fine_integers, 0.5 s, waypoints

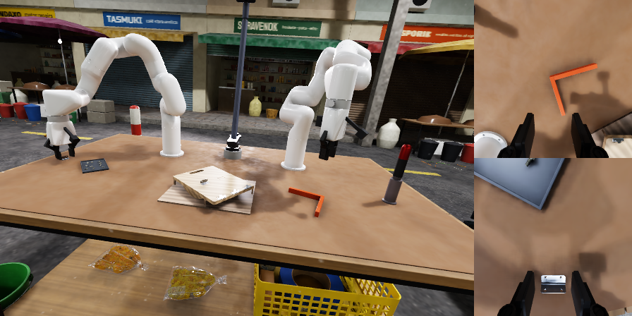R 295 -748 32, 0 0 -100, 95 -32 0, 46. L 401 382 190, 0 0 -100, 79 -61 0, 46. Camera 1171 141 391, -94 -9 -32, -12 99 7
29481,-74818,3168,-25509,-18312,-33,4627,40054,38206,18967,-28202,-13806,-12,4639

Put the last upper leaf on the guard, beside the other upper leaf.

29463,-74935,2469,-25545,-18311,-36,2027,40054,38208,18971,-28204,-13807,-9,4639
